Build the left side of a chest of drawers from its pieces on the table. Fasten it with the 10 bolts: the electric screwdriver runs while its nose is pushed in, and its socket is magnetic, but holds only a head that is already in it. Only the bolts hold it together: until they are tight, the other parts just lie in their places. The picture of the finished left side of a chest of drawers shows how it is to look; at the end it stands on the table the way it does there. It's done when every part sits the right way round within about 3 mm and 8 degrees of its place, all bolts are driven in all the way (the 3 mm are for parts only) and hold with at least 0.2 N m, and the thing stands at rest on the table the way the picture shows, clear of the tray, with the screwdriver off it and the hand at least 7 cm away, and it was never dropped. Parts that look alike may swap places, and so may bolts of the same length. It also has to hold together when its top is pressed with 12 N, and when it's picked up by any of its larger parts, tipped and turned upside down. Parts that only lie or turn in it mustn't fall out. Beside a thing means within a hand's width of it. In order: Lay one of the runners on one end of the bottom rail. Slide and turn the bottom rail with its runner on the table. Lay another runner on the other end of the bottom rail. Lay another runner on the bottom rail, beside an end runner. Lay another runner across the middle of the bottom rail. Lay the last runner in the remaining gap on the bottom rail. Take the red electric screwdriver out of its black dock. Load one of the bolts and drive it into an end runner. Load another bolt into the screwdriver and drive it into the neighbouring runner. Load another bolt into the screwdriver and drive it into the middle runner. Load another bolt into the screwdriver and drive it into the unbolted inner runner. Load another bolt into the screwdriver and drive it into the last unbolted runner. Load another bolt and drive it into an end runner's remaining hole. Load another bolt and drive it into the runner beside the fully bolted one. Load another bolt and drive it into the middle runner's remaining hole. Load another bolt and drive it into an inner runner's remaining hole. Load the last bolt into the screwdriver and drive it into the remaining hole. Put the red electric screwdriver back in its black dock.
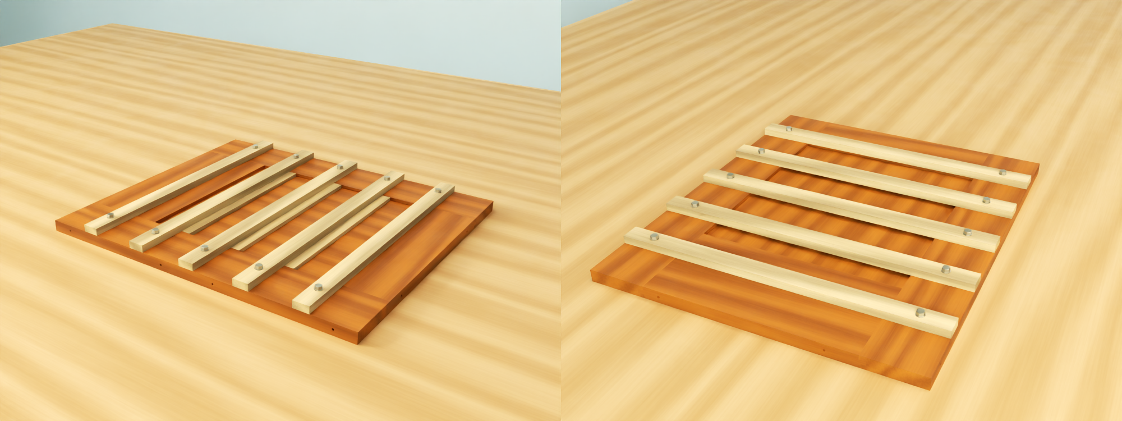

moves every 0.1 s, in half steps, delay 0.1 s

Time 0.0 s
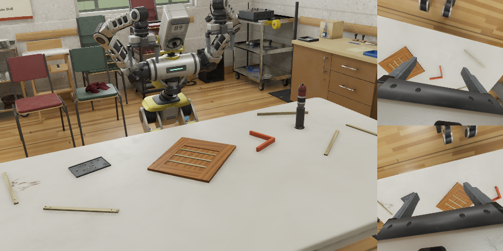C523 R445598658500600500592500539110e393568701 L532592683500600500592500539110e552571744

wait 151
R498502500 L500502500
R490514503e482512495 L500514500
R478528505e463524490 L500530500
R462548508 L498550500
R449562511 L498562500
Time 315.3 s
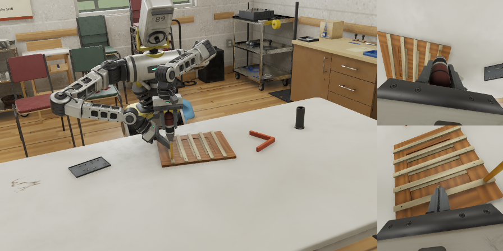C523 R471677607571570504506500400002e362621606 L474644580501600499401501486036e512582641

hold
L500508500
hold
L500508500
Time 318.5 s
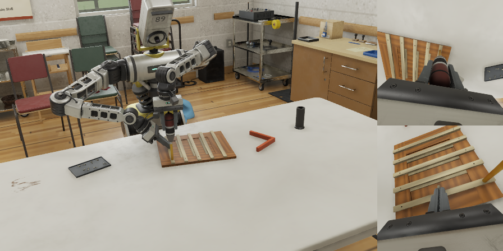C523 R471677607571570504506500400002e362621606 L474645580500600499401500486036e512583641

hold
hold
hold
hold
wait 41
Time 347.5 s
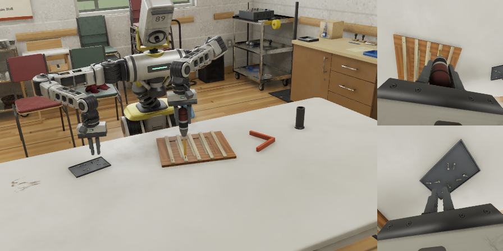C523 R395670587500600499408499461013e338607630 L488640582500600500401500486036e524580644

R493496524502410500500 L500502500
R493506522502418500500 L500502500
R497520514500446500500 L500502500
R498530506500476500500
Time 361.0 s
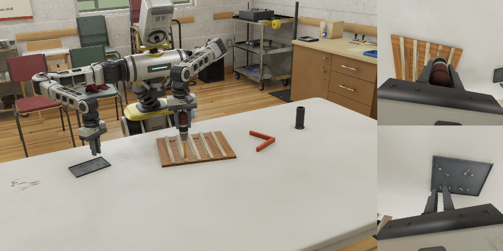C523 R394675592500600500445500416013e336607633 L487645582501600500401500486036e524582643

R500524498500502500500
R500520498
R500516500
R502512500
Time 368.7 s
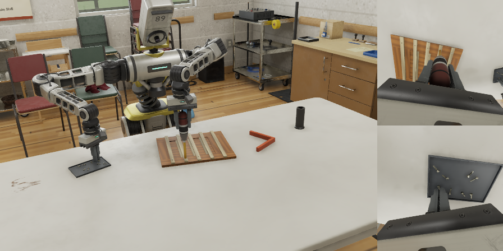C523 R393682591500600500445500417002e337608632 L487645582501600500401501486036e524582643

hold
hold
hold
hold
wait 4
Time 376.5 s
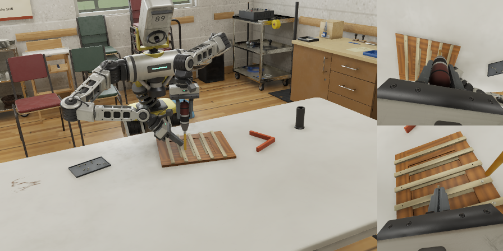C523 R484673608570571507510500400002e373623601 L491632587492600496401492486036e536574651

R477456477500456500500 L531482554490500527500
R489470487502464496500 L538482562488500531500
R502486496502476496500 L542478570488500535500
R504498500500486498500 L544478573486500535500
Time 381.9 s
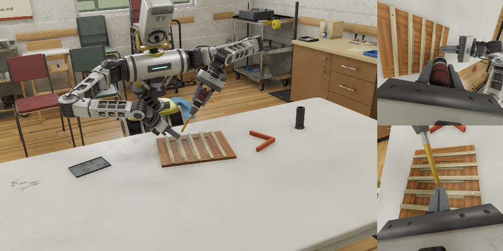C523 R481664604566570528540500408002e373622600 L502631613448582478417445493036e572587685

R508496504
R506496502
R502496500 L500498500506486504500e498490504
R502496498 L500498500519470509500
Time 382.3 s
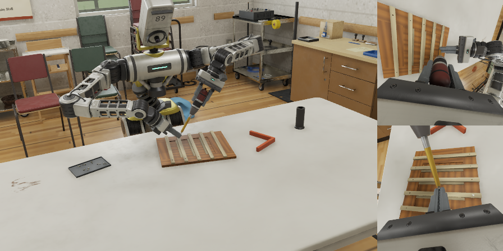C523 R482664605566570528540500408002e374622600 L502631613448582477417445491036e572586685

R502498500 L500498500525462511500
R502500504 L500500500527460512500
R500498504 L500500502527458512500
R496496502 L500498500525458513500
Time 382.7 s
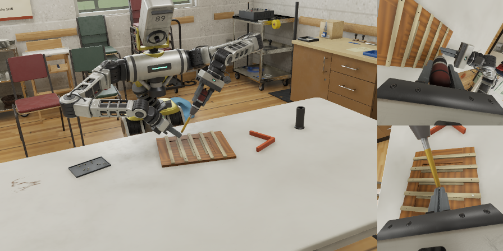C523 R482663605566570528540500408002e374622600 L502631613448582478432444454036e571584686

R498496500 L500500500525460513500
R502498500 L502500500527460510500
L502498500527458510500
L500498500527458510500e494480502
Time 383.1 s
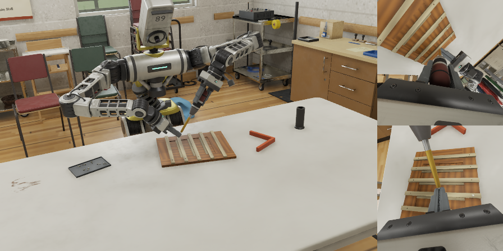C523 R482663605566570528540500408001e374622600 L503631613447582478452449428036e571582686

R500500500 L500500502525458511500
L500500502525460511500
L502498502527460510500
L500498500527458510500
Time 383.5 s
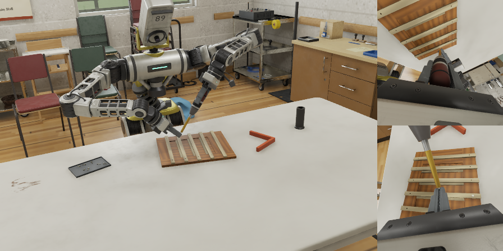C523 R482663605566570528540500408001e375621600 L503631614447582477486465407036e570579687

L500498500527458510500
L500498502527460510500
L500498502527460510500
L500498502527460510500
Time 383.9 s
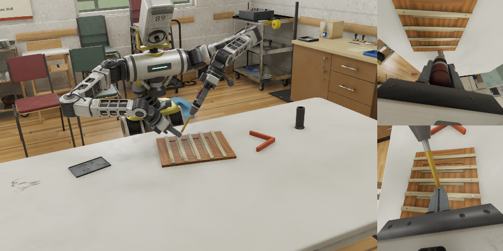C523 R482663605566570528540500408001e375621600 L503631614447582477515482403036e569576687

R500500500 L500498502527460510500
L500498502527460510500
L500498502518472507500e490484503
L500498502508488504500
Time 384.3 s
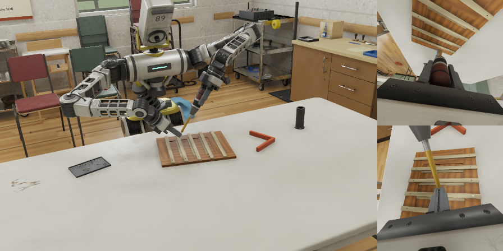C523 R482663605566570528540500408001e375622600 L502631614448582477544502410036e567573688

L500498500
L500498500
hold
hold
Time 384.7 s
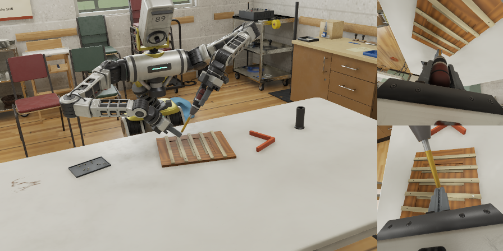C523 R482663605566570528540500408001e375622599 L502631614448582477546504411036e567572688

hold
hold
hold
hold
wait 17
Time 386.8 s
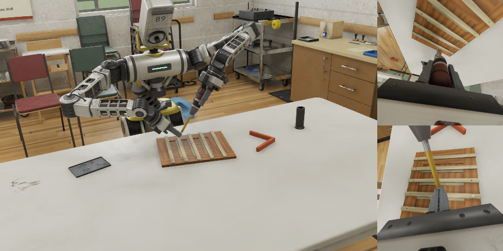C523 R482663605566570528540500408001e375622599 L502631614448582477546504411036e567572688

hold
R500500500500500500514
R500502500500500500512
hold
R490492497502502502500 L506490502
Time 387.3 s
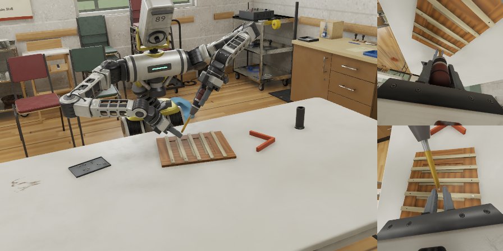C523 R482663605566570528540500408013e375622600 L502632614448582477546504411036e567572688

R475478491504504504500 L512478505
R455478487515520513500 L514474497494514492500
R437490482530542528500 L509480483483536479500
R429504480540558538500 L500490470478550471500
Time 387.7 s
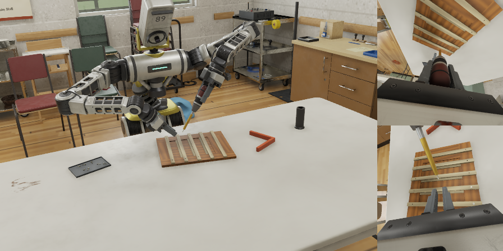C523 R473660602562574526523515404013e368618602 L505627613451585479534496406036e566571687

R427508480544566539500 L496496464478558469500
R427510482542570540500e463470518 L494500462478562467500
R427508482540572540500 L492502462480564469500e463492446
R427508482536574540500 L492500462482564471500
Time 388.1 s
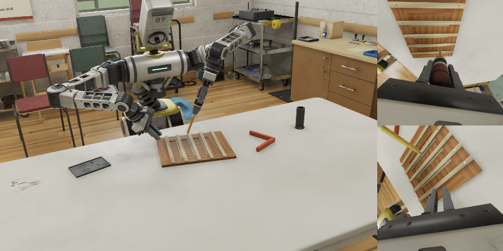C523 R457662598551583522465543417013e359611606 L504628605465592485485479403036e559571675

R427508482534576538500 L494498460484564471500
R427510484532578536500 L494502462488566471500
R427508482528578534500 L492500462492568472500
R427508482524580533500 L492498462494568474500
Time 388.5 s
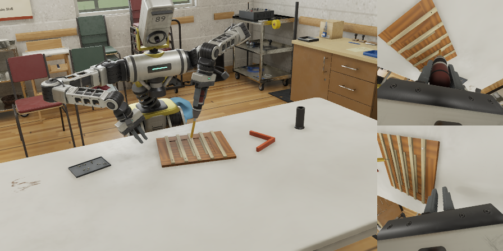C523 R441664594538591516417541464013e353608611 L502628596480598491436480426036e549571663

R427508480522582533500 L494500462497568476500
R427508480520584531500 L494502464499568478500
R427510480518584529500 L494506464501568478500
R427508480514586527500 L494518472501556482500
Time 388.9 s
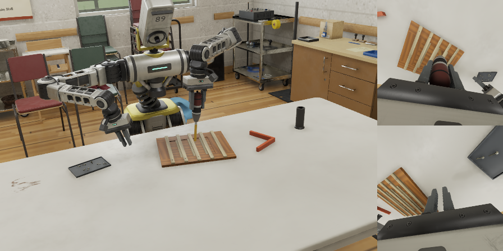C523 R425665590525596510406521527013e347607617 L501629588495600498405495468036e538574653

R427508480510586527500 L495536480501536490500
R429506480506586526500 L499542490502518496500
R429506480504588526500 L500536496502508498500
R429510482501586522500 L500520500
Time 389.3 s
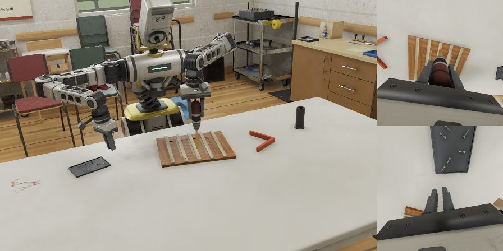C523 R407667585508600503448502585013e343607622 L500638585500600500401500486036e535578649

R431516482497582520500
R449526489497562514500
R476536495498530508500
R494530498
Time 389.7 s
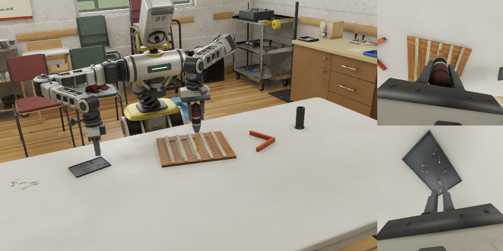C523 R398673582500600500482500598013e340608626 L500638585500600500401500486036e535579649

R500514500
R500502500500500500500
hold
hold
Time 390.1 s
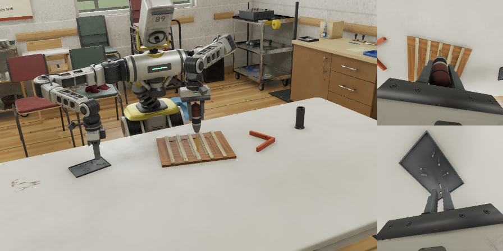C523 R398674582500600500482500598013e341608625 L500638585500600500401500486036e535579649

hold
hold
hold
hold
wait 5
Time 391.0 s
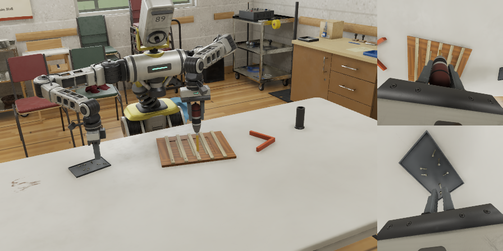C523 R398674582500600500482500598013e341608625 L500638585500600500401500486036e535579649

hold
hold
hold
hold
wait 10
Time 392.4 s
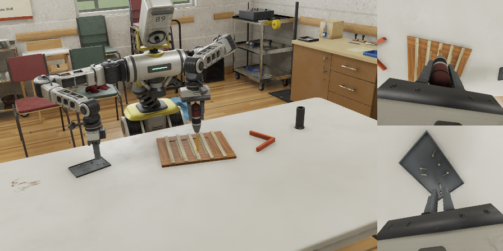C523 R398674582500600500482500598013e341608625 L500638585500600500401500486036e535579649

hold
hold
hold
hold
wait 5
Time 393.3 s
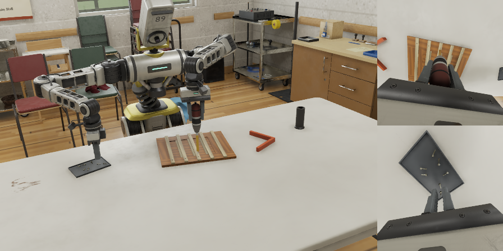C523 R398674582500600500482500598013e341608625 L500638585500600500401500486036e535579649

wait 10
R500502500 L500500500
R500512500 L500502496
R500522502 L502506494
R500526502 L502506494
R502522500
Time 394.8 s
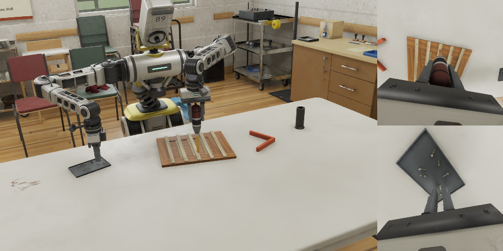C523 R398678583500600500482500598013e341609625 L501639584500600500401500486036e534580648

R500516500 L500502500
R500510500
R500508500 L500502500
R500508500
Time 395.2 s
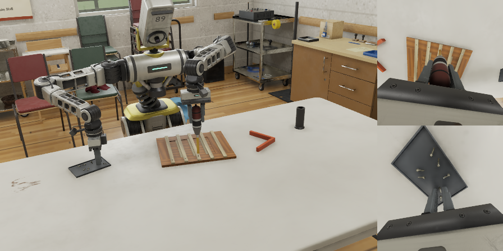C523 R398681582500600500482500598013e342609624 L501640584500600500401500486036e534580648

R500506500 L500500500
R500506500 L500500500
L500502500
R500504500
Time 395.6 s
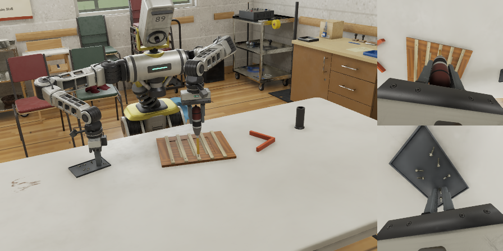C523 R398682582500600500482500598013e342610624 L501641584500600500401500486036e534580648

L500500500
L500500500
R500504502500500500487 L500500500
hold
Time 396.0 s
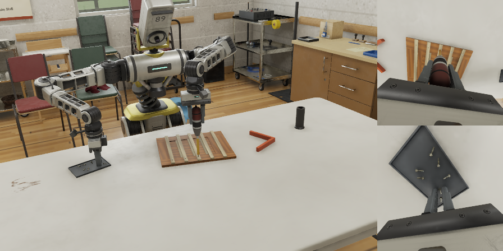C523 R398682582500600500482500598009e342610624 L501641584500600500401500486036e534581648

hold
hold
hold
R498504500500500500500
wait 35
R492502502 L498502500
R486500503 L498504500
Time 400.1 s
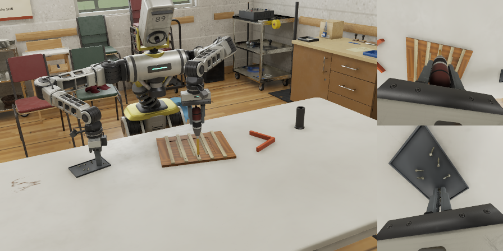C523 R398682583500600500482500598006e341610624 L501642584500600500401500486036e535581648

R488500503 L498504500
R496498500500500500514 L500504500
R500500500500500500506
R500500500 L500504498
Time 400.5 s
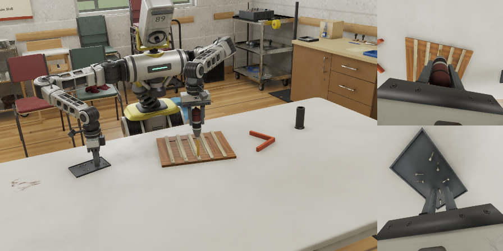C523 R396682583500600500482500598012e341609625 L501643584500600500401500486036e534581647

L500504500
R502500500 L500506502
R508500500 L500506502
R512502501 L498508502
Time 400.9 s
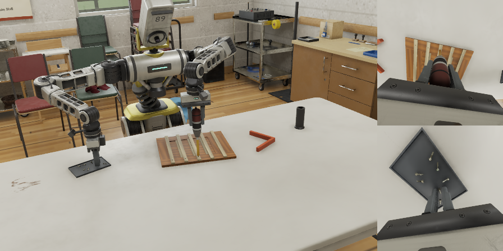C523 R397682583500600500483500598012e341609625 L501643584500600500401500486036e535581647

R508502502 L498508500
R504500502500500500488 L500508498
L502508498
L502508500
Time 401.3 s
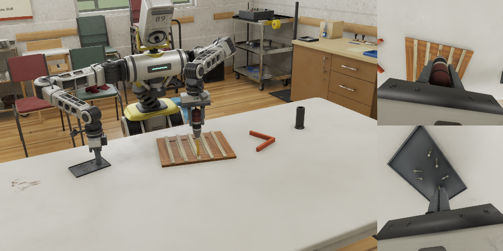C523 R398682583500600500482500598002e341610624 L501643584501600500401501486036e534582647

hold
L500508500
hold
L500508500
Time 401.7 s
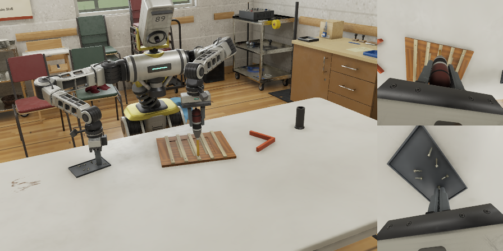C523 R398682583500600500482500598002e341610624 L501643584500600500401500486036e535582647

hold
L500508500
hold
L500508500
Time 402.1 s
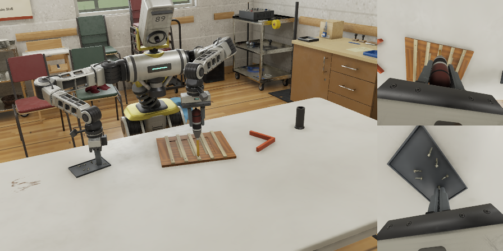C523 R398682583500600500483500598002e341610624 L501643584500600500401500486036e535582647

hold
L500508500
hold
L500508500
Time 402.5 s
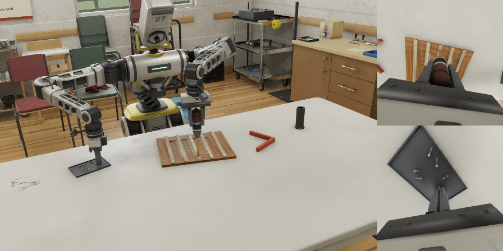C523 R398682583500600500483500598002e341610624 L501644584500600500401500486036e535582647

hold
L500510500
hold
hold
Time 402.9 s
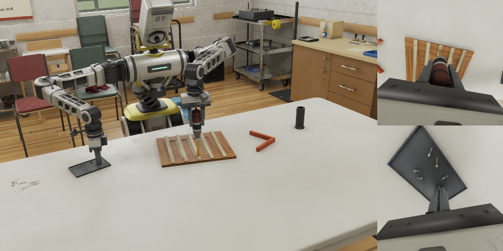C523 R398682583500600500483500598002e341610624 L501644584501600500401500486036e535582647

hold
hold
hold
hold
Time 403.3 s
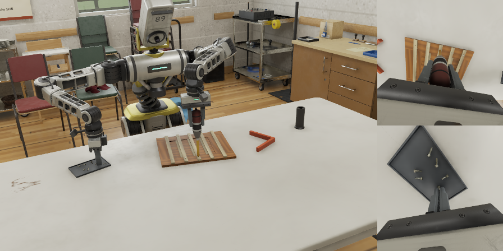C523 R398682583500600500483500598002e341610624 L501644584501600500401500486036e535582647

L500508500e500496500
hold
L500508500
L500510500
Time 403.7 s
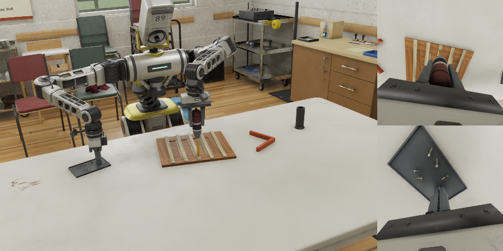C523 R398682583500600500483500598002e341609624 L501644584500600500401500486036e535581647

hold
hold
hold
L500510500
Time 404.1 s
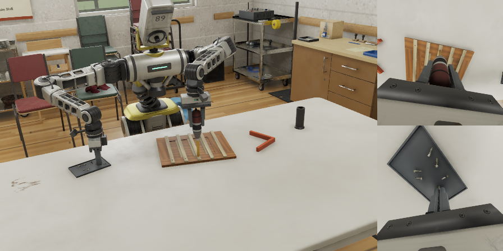C523 R398682583500600500483500598002e341609624 L501644584500600500401500486036e535581647

hold
hold
hold
hold
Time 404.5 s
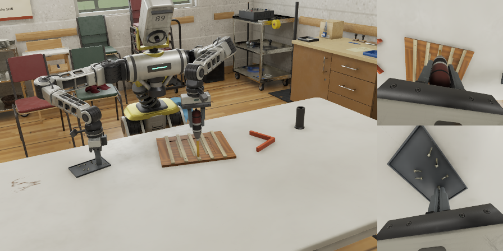C523 R398682583500600500483500598002e341609624 L501644584500600500401500486036e535581647

hold
hold
hold
hold
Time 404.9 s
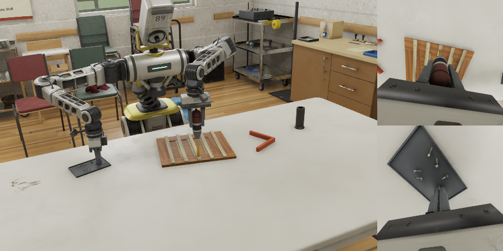C523 R398682583500600500483500598002e341609624 L501644584500600500401500485036e535581647

hold
hold
hold
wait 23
R500490500500496498500
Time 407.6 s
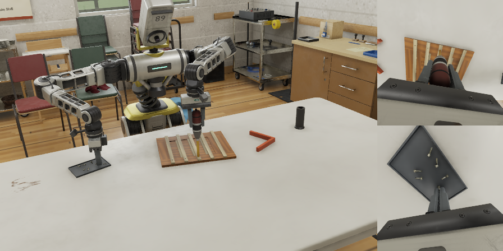C523 R398682583500600500483500598002e341609624 L501644584500600500401500486036e535581647

R502468500500488496500
R521458509500470492500
R552466525499444486500
R578480535495426482500
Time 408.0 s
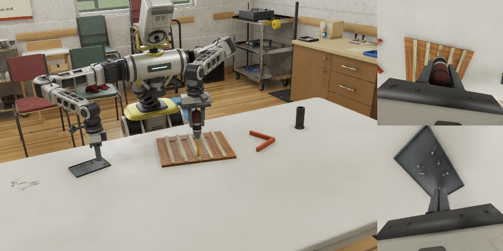C523 R401676585505600500466502594002e340608626 L501644584500600500401500486036e535581647

R593494541493418478500
R599500544491416477500e520498471
R599502546487416477500
R597500546481416477500
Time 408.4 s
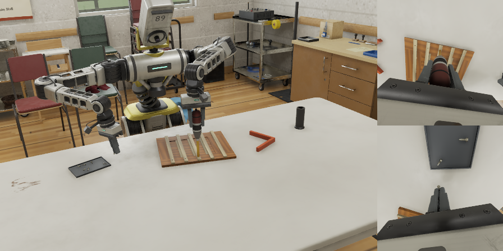C523 R421674594520598501419516556002e345608619 L501644584500600500401500486036e535581647

R597502546477418477500
R599500544474420475500e538508460
R599500542472420476500
R600498536467420476500 L500508500
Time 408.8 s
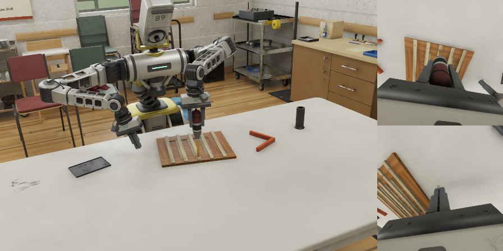C523 R443674604536593501407536494002e354611611 L501645584500600500401500486036e534582647

R604496532464420474500
R606498524460422474500
R605498514456426475500
R607498508452428475500e574512464
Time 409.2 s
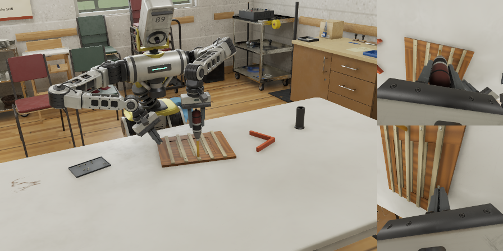C523 R466674611552585503437540433002e368615601 L501644584500600500401500486036e534582647

R608496500450430473500
R606496498448432475500
R602498496446438475500e577504477
R580506495457454481500
